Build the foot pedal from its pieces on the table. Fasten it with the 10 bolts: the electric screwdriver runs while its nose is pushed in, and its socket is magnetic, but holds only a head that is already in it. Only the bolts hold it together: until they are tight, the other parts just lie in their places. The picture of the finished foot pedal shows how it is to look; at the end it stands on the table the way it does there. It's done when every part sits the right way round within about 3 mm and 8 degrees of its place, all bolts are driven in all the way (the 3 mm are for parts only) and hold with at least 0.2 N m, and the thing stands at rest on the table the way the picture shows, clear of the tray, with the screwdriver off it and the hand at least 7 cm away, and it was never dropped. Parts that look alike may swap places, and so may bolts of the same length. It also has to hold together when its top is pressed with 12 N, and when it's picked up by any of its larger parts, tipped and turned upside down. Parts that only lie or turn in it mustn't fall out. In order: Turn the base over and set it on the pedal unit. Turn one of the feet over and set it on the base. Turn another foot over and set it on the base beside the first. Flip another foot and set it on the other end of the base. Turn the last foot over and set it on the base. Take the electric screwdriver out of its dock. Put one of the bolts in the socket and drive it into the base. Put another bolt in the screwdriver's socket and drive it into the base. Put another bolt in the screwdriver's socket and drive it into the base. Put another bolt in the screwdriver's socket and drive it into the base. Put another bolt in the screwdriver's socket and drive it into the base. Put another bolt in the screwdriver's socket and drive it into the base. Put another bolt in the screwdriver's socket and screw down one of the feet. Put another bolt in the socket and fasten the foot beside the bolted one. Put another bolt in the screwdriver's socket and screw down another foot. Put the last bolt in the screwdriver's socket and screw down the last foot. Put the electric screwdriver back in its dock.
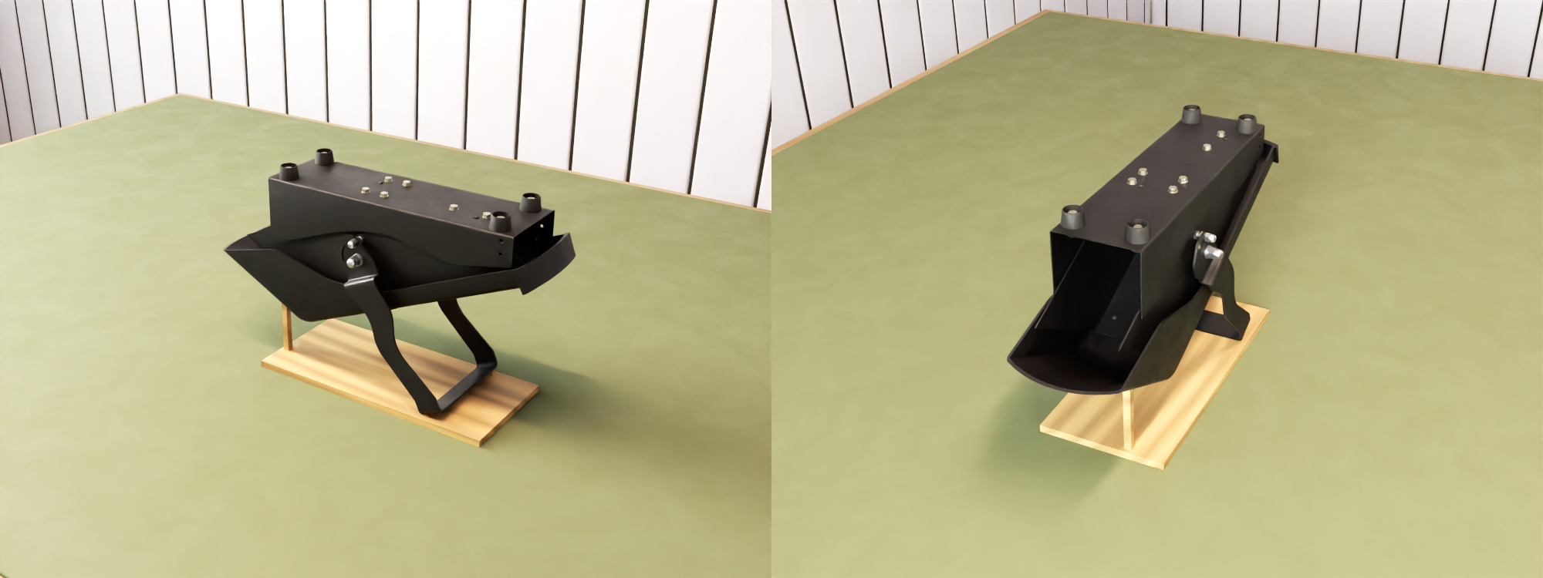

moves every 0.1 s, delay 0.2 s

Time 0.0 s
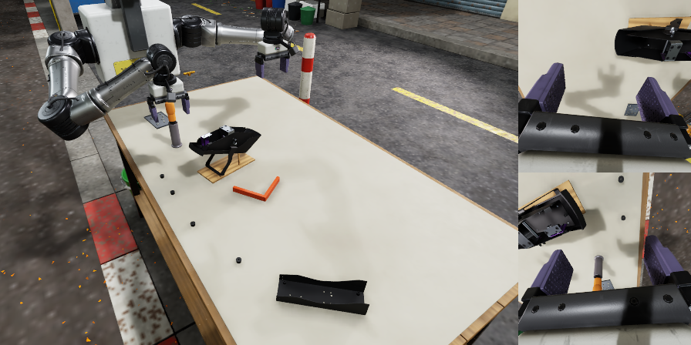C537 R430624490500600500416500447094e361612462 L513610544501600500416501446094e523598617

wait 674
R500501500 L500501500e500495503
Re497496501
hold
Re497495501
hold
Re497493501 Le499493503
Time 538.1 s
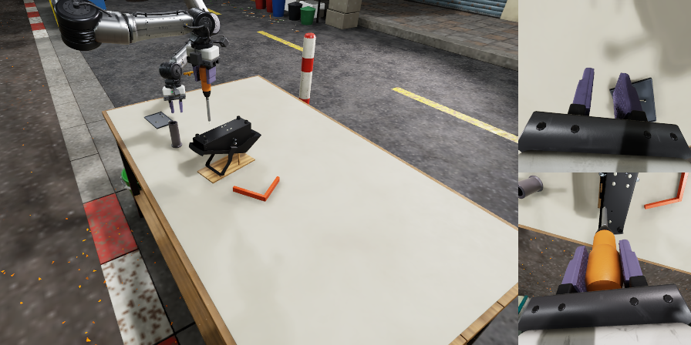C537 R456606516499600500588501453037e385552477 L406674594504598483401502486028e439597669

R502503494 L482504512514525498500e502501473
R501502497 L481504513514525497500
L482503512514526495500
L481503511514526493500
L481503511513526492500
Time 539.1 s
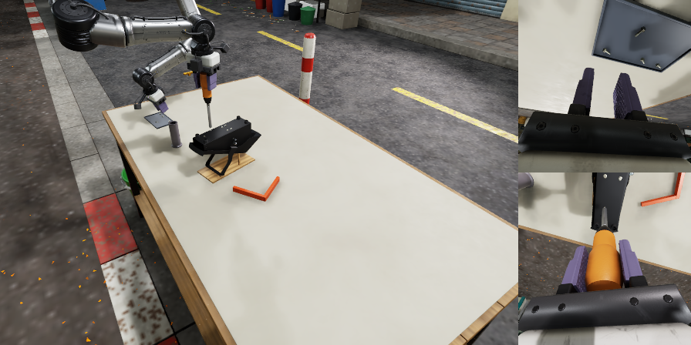C537 R457608511500600501589500454037e383552477 L386678609530592523436502577028e429601641

L491509505504514493500
L496511503503508496500e484504500
L498509501
L499506501e494503506
hold
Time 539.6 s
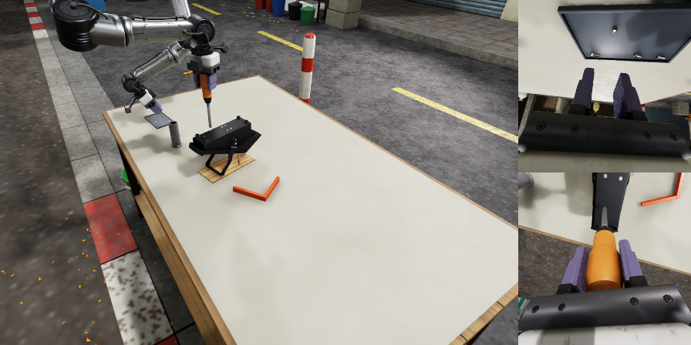C537 R457608511500600501589500454037e383552477 L381681611549585520460501592028e420602636

hold
L501500499
L501500499
hold
hold
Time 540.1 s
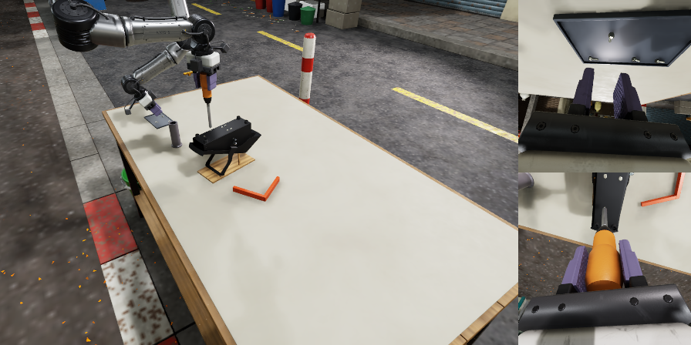C537 R457608511500600501589500454037e383552477 L380683612549585520460501592028e419603637

hold
hold
hold
hold
hold
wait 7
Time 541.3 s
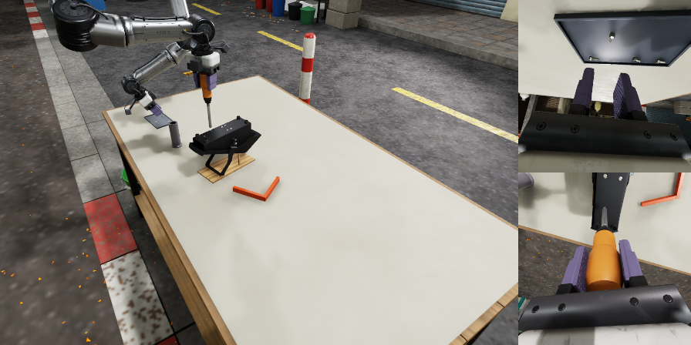C537 R457608511500600501589500454037e383552477 L381683612549585520460501592028e419603637

hold
hold
hold
hold
hold
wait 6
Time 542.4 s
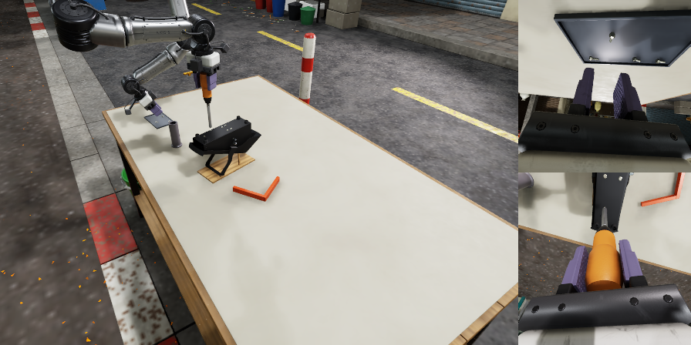C537 R457608511500600501589500454037e383552477 L380683612549585520460501592028e419603637

hold
hold
hold
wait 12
L500500500500500500482
L500502500
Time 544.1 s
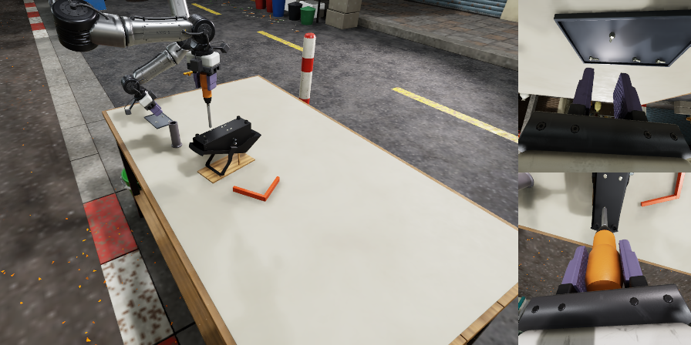C537 R457608511500600501589500454037e383552477 L380683612549585520460501592028e419603637

R500500500 L500505500500499500500
R499503499 L500509499
R498505498 L500511499500498500500
R498504498e500498499 L500513500500498500500
R500503499 L500513501500498500500e489502505
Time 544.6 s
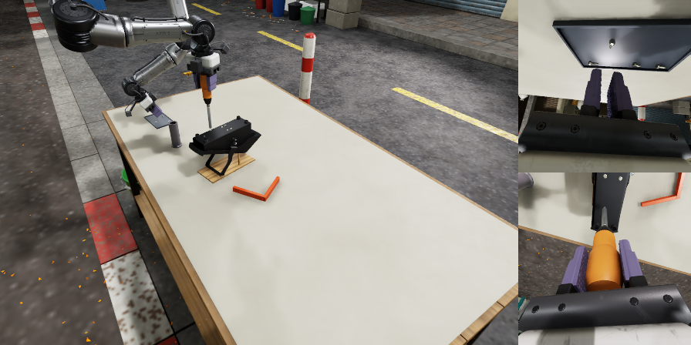C537 R457609510500600501589500454037e383553477 L381686611549585521459501591010e418603637

R501502500 L500512501
R501502501 L500510501500499500500e491503506
R500502500 L500508500
R500501500 L500506500
R500501500 L500504499
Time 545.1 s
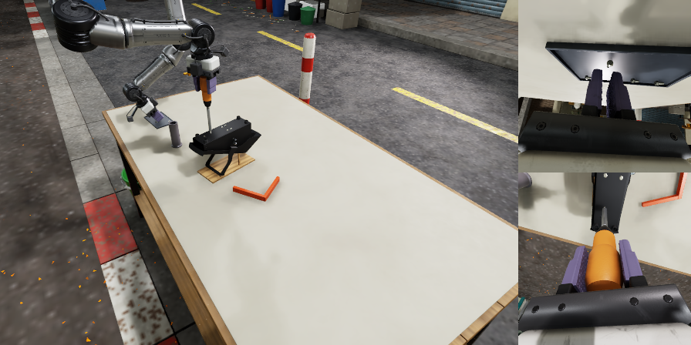C537 R457612510500600501589500454037e383553477 L381692612548585522456501590010e412605639

L500502499500500500490
hold
hold
hold
hold
hold
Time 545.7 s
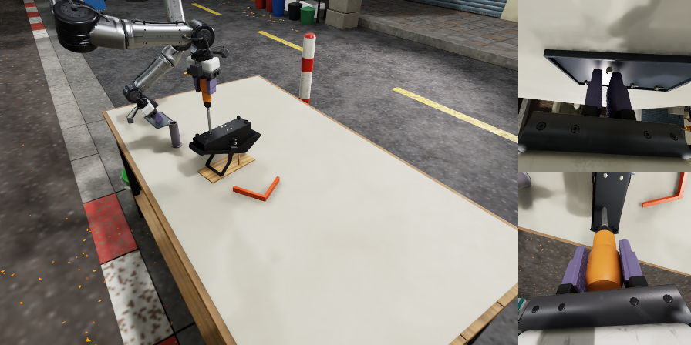C537 R457612510500600501589500454037e383553477 L380693612548585522456501590010e411605639

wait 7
R500499500
hold
hold
hold
hold
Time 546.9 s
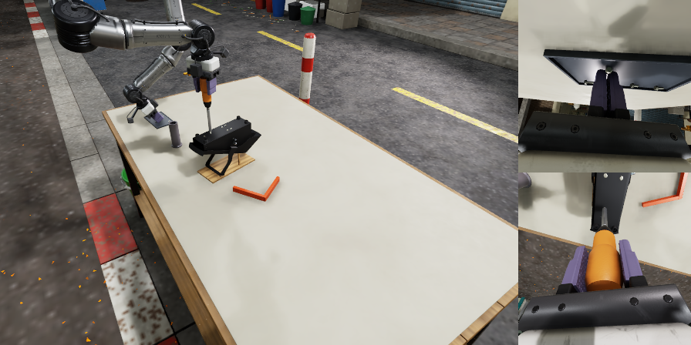C537 R457612510500600501589500454037e383553477 L380693612548585522456501590002e411605639

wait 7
L500498500
R500500500 L500496500
R500501499 L501490500
R501502499 L501484500499499501500
R501503500 L504484499498495503500
R501503501 L508488498496489505500
R500502500 L514492494493482509500
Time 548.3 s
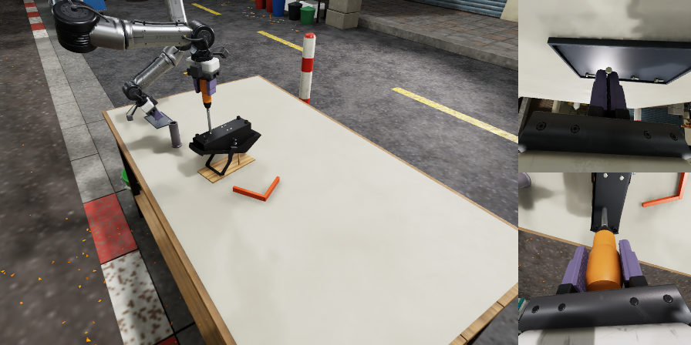C537 R457613510500600501589500454037e383554477 L380688612547586522455502589002e416605641

R500503499 L517495492491476512500
R500504499 L519497491489474512500
R500504500 L518498491488475511500
R500504500 L518498492487475509500e520494524
R500504500 L519497491486474508500
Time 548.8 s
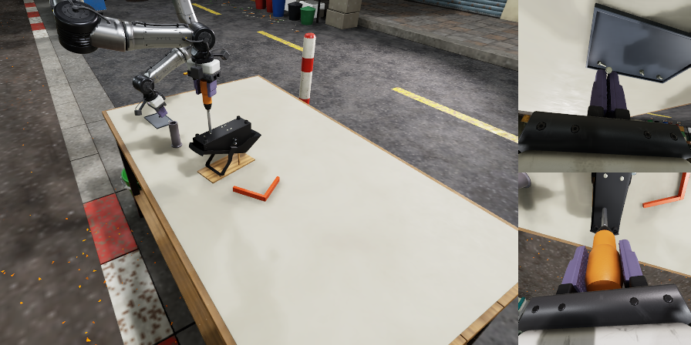C537 R457614510500600501589501454037e383554477 L387685608524594522428502569002e426603650

R500504500 L521496490485474507500
L521496490485474506500
R499504500 L522496490484474504500
L523496489483474502500
R500504500 L523495489484475501500
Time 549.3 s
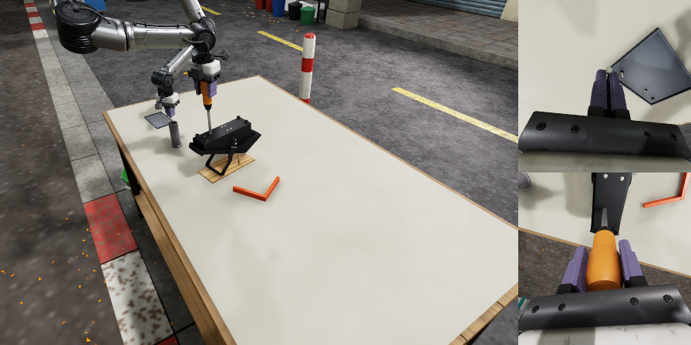C537 R457614510499600501589501454037e383554478 L398683603503600503404502527002e434600663

L523495489484475499500
L523495490484475497500
R499504500 L522496491485476496500
L523496490485475495500e482502513
R499504501 L525496490485473493500
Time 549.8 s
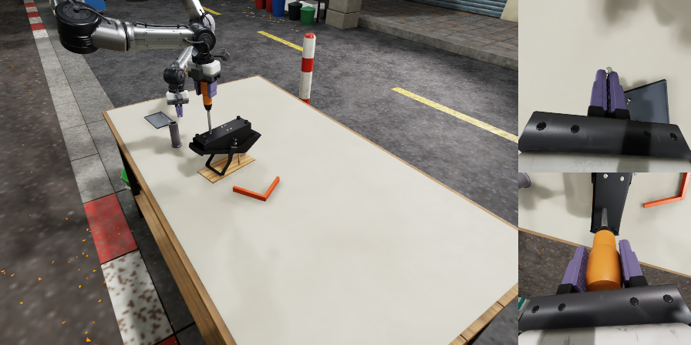C537 R457615510499600501589501454037e383554478 L411681596509596473403501475002e429599678

L526495492486474491500
R500504501 L524495493487475490500
R500504500 L525495493488474489500e469508497
L525494493489473487500
L526494493490474486500
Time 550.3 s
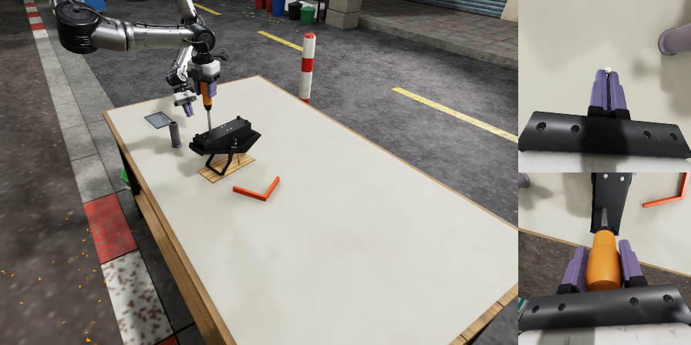C537 R457615510500600501589500454037e383554478 L424678591534585460423501437002e419601682

R499504501 L524495493492475486500e475508478
L523494494493475486500
L522493495494476486500
L515495497496482489500
R500505500 L508497498498489493500
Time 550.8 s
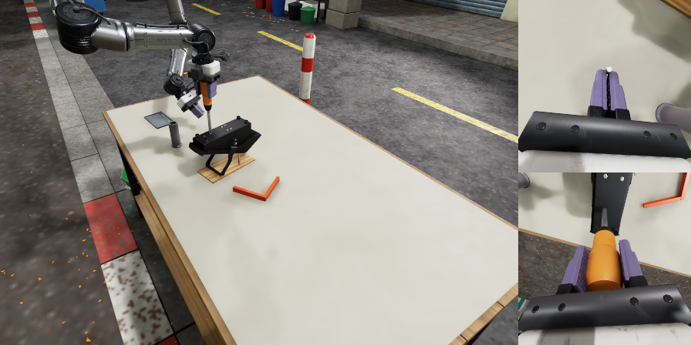C537 R457615510500600501589500454037e383554478 L438675587569566470460500408002e405605673

L503499499
hold
hold
L500500501
R500505501
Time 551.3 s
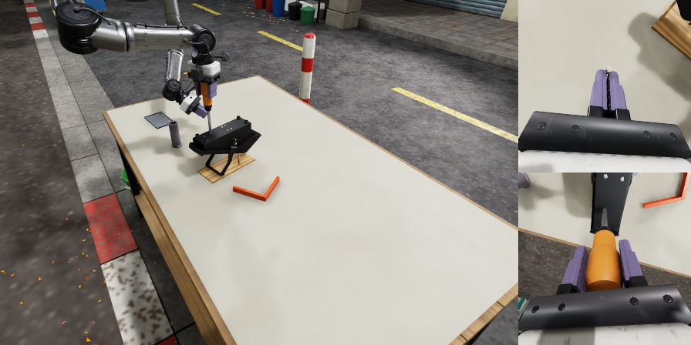C537 R457615510500600501589501454037e383555478 L442674586580557481478500403002e401607666

hold
hold
R499504500
hold
hold
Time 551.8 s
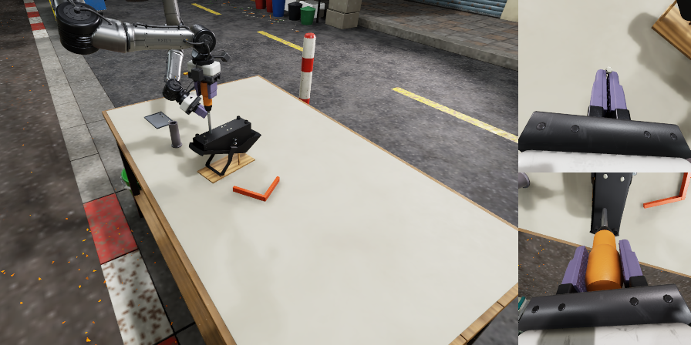C537 R457616510499600501589501454037e384555478 L442674586580557481478500403002e401607666

hold
hold
hold
hold
hold
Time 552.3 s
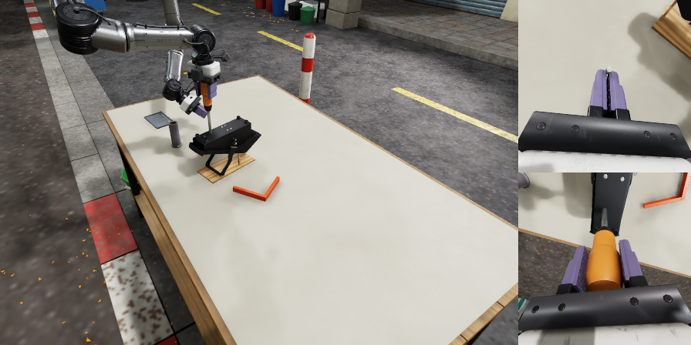C537 R457616510500600501589501454037e383555478 L442674586580557481478500403002e401607666

hold
R500504501500500500500
hold
hold
R499503501
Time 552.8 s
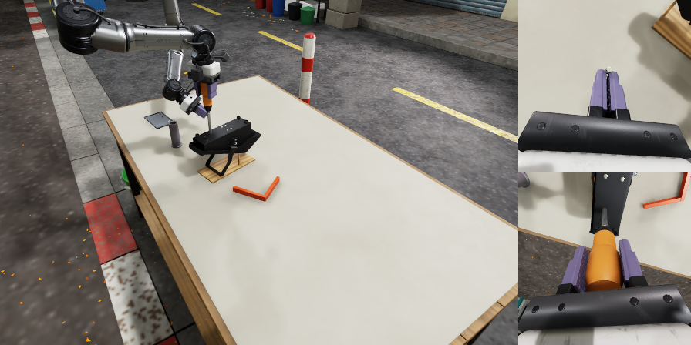C537 R457616510500600501589501454037e384555478 L442674586580557481478500403002e401607666

R499501501
R499500500
R499500500
R499500500
hold
